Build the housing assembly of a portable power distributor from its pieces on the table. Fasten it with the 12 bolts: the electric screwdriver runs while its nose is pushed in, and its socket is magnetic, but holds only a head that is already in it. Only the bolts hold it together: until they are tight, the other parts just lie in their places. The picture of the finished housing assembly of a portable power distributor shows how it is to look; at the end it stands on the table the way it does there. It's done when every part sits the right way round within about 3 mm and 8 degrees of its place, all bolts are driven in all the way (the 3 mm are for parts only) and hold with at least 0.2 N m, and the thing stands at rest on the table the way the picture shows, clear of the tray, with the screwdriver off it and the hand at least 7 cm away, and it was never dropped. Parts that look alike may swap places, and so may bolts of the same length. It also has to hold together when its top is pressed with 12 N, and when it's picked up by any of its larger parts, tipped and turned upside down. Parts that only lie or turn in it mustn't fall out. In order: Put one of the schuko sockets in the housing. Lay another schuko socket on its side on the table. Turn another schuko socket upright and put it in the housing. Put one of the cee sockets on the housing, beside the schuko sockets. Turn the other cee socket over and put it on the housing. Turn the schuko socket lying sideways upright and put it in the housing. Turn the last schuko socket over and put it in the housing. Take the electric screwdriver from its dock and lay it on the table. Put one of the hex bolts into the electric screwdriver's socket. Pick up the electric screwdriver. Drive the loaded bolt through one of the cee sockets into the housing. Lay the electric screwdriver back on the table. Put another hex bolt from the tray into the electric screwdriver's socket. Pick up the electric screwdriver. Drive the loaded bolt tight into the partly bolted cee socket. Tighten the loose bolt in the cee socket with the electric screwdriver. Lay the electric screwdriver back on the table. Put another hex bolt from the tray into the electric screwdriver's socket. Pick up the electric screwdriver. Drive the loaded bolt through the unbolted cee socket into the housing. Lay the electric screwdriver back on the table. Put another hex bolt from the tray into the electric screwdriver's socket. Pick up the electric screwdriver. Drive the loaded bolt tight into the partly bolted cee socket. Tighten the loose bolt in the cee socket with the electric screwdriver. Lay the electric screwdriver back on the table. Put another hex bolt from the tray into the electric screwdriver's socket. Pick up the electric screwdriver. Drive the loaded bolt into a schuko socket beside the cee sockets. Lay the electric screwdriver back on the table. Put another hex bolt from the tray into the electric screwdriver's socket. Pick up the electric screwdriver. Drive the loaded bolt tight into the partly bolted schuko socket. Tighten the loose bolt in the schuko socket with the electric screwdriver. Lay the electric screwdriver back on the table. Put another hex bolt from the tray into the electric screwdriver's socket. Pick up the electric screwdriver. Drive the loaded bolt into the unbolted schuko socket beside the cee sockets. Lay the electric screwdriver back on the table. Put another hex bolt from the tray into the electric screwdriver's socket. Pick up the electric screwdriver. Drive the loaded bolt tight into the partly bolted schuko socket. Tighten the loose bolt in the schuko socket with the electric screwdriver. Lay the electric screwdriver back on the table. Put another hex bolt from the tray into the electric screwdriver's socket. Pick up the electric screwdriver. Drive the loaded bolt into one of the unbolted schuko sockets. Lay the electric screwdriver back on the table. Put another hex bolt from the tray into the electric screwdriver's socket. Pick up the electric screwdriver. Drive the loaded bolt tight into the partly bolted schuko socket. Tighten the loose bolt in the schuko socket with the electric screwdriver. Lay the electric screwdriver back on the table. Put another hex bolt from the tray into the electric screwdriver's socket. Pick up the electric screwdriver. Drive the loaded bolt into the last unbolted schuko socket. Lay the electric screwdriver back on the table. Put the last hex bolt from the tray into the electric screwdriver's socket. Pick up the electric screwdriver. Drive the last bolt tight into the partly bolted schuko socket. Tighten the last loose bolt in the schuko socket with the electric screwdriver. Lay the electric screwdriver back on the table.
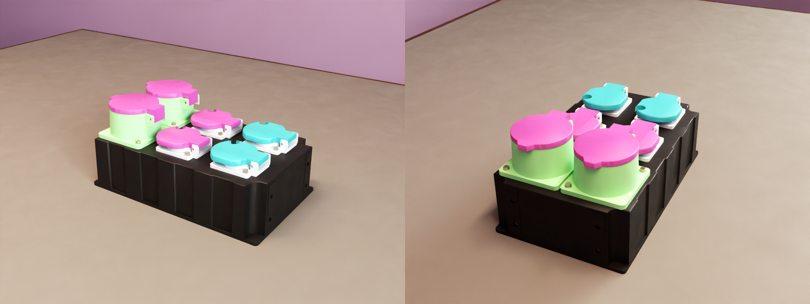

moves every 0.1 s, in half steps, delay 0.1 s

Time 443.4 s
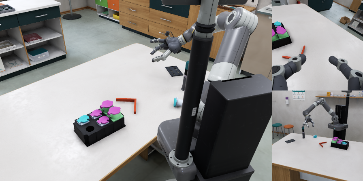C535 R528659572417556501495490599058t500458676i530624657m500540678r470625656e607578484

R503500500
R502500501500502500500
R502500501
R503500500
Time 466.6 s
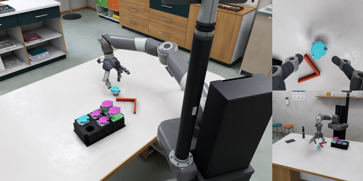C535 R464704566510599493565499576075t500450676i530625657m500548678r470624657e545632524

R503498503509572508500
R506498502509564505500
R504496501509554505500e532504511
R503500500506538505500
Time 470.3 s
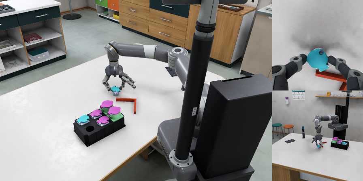C535 R465716567500600499598500518053t500460676i530625657m500536678r470624657e555641528

Rt500513497i500493506m500480494r500493506
Ri500492506m500482495r500492506
Rt500515497i500492506m500479495r500492506
Ri500492506r500492506
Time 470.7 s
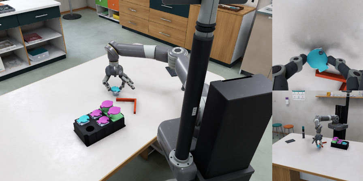C535 R465716567500600499598500518050t500461676i530615665m500535678r470614665e556641528

Ri500492505m500479494r500492505
Ri500492505r500492505
Ri500492505r500492505
Ri500492504r500492505
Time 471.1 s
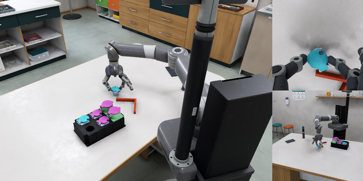C535 R465716567500600499598500518050t500462676i530606671m500535678r470606671e555641528

hold
Ri500496502
Ri500495502r500499500
hold
Rm500478494r500499500
Rr500498501
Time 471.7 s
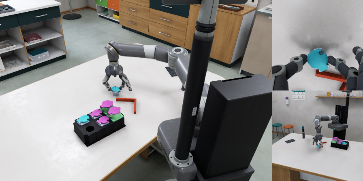C535 R465716567500600499598500518050t500462676i530595676m500535678r470599675e556641528

Rr500497501
Rr500497501
hold
Rr500499500
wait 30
Re498482496
Re495460493
Re492454491
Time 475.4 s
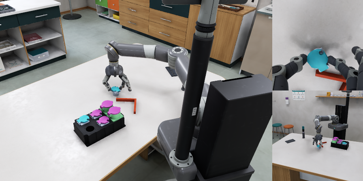C535 R465716567500600499598500518050t500462676i530595676m500535678r470595676e555637527

Re489454488
Re486454486
Re486454486
Re483458483
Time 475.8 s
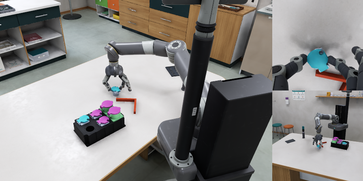C535 R465716567500600500598500518050t500462676i530595676m500535678r470595676e553629525

Re481460482
Re480460480
Re478462479
Re477464478
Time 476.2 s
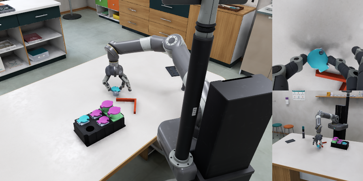C535 R465716567500600499598500518050t500462676i530595676m500535678r470595676e548620521

Re475466477
Re474468475
Re472472474
Re472474474
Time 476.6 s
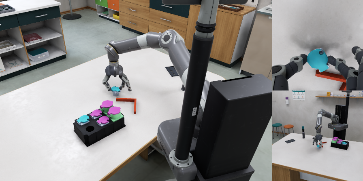C535 R465716567500600499598500518050t500462676i530595676m500535678r470595676e543613516

Re471476476
Re469478474
Re468480473
Re468482473
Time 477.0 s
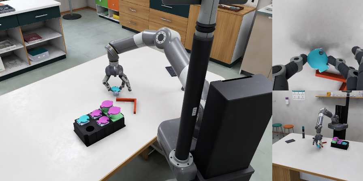C535 R465716567500600499598500518050t500462676i530595676m500535678r470595676e536608511

Re471486476
hold
hold
hold
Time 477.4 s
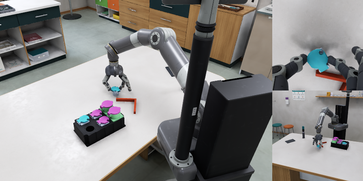C535 R465716567500600499598500518050t500462676i530595676m500535678r470595676e530605506

R503500500
hold
hold
hold
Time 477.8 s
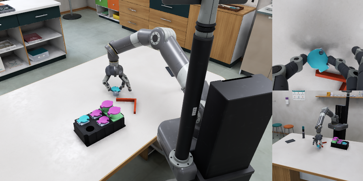C535 R465716567500600499598500518050t500462676i530595676m500535678r470595676e531605506

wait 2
R500496500
R499488502
R497476500500496500500
R495460493500488500500
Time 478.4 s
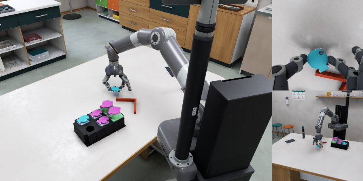C535 R465714567500600499598500518050t500462676i530595676m500535678r470595676e531604506

R494448482502476501500
R494442466500460503500
R493446452497444503500
R492452447496432502500
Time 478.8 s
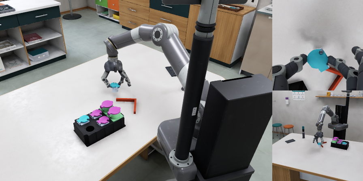C535 R464705563499600500593501536050t500462676i530595676m500535678r470595676e533598502

R491458443496424502500
R489458441496422502500
R489458441495424503500
R489456441493424502500e519482490
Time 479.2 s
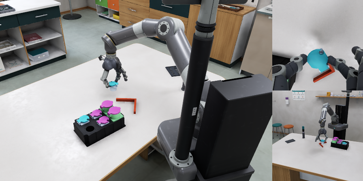C535 R462695551498600497560504580050t500462676i530595676m500535678r470595676e538590498

R490456440494422500500
R486462439496422499500
R482470438494422498500
R480478439494422498500
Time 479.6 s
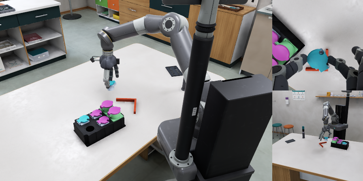C535 R459686537500600493505507600050t500462676i530595676m500535678r470595676e541585495

R483484442494424498500e493502496
R485490440494422498500
R486496442495422496500
R486498439495422496500
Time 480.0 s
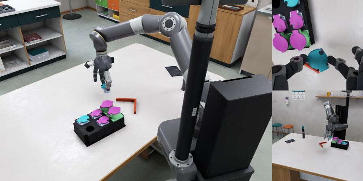C535 R455682522507599491441511580050t500462676i530595676m500535678r470595676e538585493

R487498437495424496500
R490498437497424495500
R489498436500422494500e483498486
R487500434500422494500
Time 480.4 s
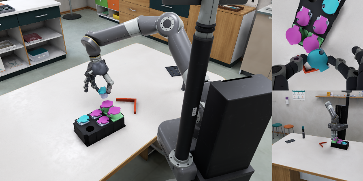C535 R453682510514599494410515540050t500462676i530595676m500535678r470595676e535584490

R489502436500424494500
R486500436500424494500
R485498437501424496500
R485500437501422496500
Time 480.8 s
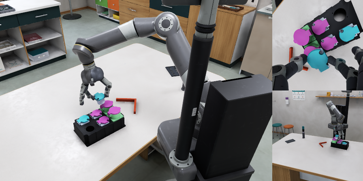C535 R451682496518598504403518482050t500462676i530595676m500535678r470595676e532583486

R486502436503422497500e491492482
R486504433503424497500
R486508436503424497500
R486512439504422498500
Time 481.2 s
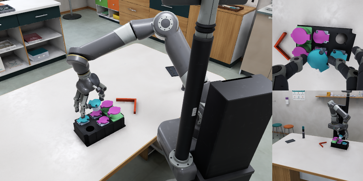C535 R447683482515598516431522431050t500462676i530595676m500535678r470595676e529581482

R488518443504424498500e496496492
R490524447504428498500
R490526453503438500500
R492524460502452501500t500513497
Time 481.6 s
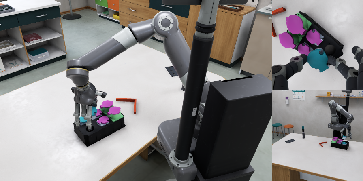C535 R444688469503597525486526404050t500462676i530595676m500535678r470595676e527580478

R496522473502466501500
R497518487500482500500
R500512494500492500500
R501506498
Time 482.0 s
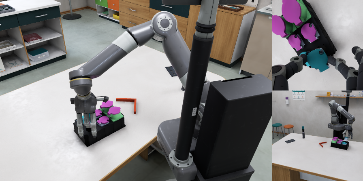C535 R443692464498596526507526404050t500462676i530595676m500535678r470595676e526581478

R502500501499500502500
hold
hold
hold
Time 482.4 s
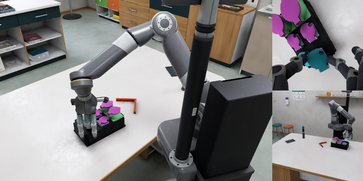C535 R443692464497597526508526404050t500462676i530595676m500535678r470595676e527581479

hold
R500500500
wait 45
R500502500500500497500
R500510500496502492500
R500518500495504491500
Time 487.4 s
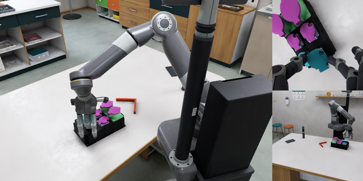C535 R443693464498597526508526404050t500462676i530595676m500535678r470595676e526581479

R500520503
R502514501500502497500
hold
hold
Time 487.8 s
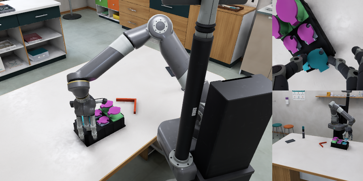C535 R443696464503597524507523403050t500462676i530595676m500535678r470595676e523585480

hold
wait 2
R500500500
R500502500
R500506500
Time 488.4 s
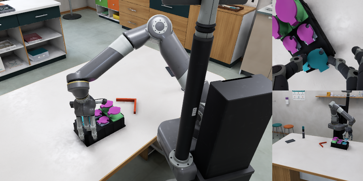C535 R443697464503597524507524403050t500462676i530595676m500535678r470595676e522585480

R500506500
R500506500
R501504498
R503502497
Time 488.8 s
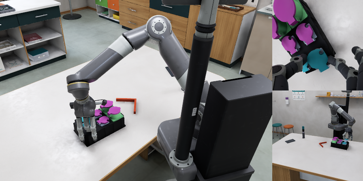C535 R443698464503597524507523403050t500462676i530595676m500535678r470595676e522585480

R501500496
R501500496497500500500
R500500500492500501500e507510519
R500500506486500498500
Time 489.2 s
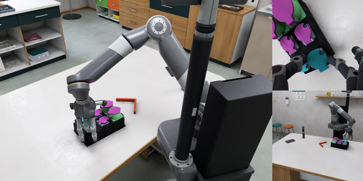C535 R443698463503597522507522403050t500462676i530595676m500535678r470595676e522585480

R499502507483500499500
R498502509482500500500
R499502510480500499500
R499504510481500497500
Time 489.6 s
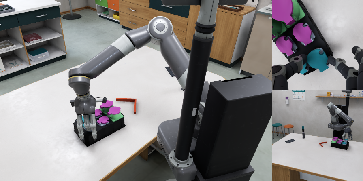C535 R443699465504599510507510401050t500462676i530595676m500535678r470595676e524589487

R499506507486500498500
R500508506489500501500
R502508504492500501500
R502508504
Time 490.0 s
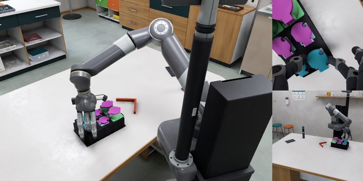C535 R443700466504600500507499400050t500462676i530595676m500535678r470595676e526592492

R500504503497500500500
hold
hold
hold
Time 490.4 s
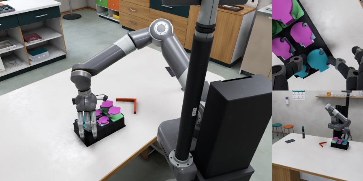C535 R443701466504600498507497400050t500462676i530595676m500535678r470595676e527593494

R500500500
hold
hold
hold
hold
hold
hold
hold
hold
hold
hold
hold
hold
hold
Rm500478493
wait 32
R500500500
R500506500500500497500
R500512500
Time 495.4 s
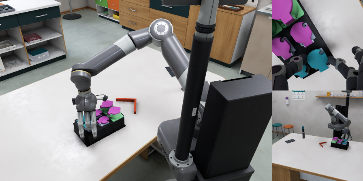C535 R443701466504600498507497400050t500462676i530595676m500535678r470595676e527594494

R500520500
R500522500
R500518500
R500510500
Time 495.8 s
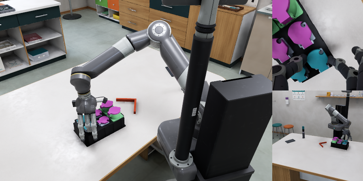C535 R443705466506600498507497400050t500462676i530595676m500534678r470595676e525596495

hold
R500504500
hold
hold
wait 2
